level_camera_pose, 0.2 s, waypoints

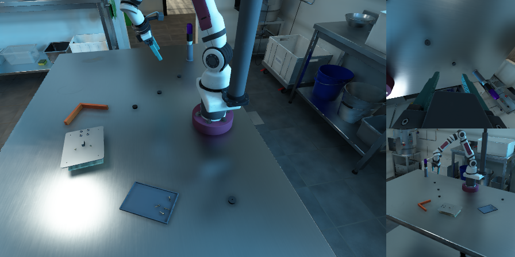R -158 400 939, 28 87 40, -25 -33 91, 56. Camera 588, 0 68 73, 100 0 0
R461600485528587540475467591056

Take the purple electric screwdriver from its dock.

R465598495526590534492467594056
